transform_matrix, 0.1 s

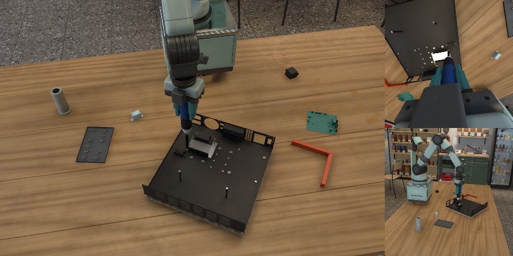R 408 -99 198, -2 0 -100, -53 -85 0, 32. Camera 1050 -164 892, -64 8 -76, 15 99 -2
matrix: 0.847 -0.532 -0.015 0.408 -0.532 -0.847 0.005 -0.099 -0.015 0.004 -1.000 0.198; gripper: 0.032

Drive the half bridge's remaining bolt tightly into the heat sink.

matrix: 0.847 -0.532 -0.014 0.408 -0.532 -0.847 0.005 -0.099 -0.014 0.003 -1.000 0.192; gripper: 0.000
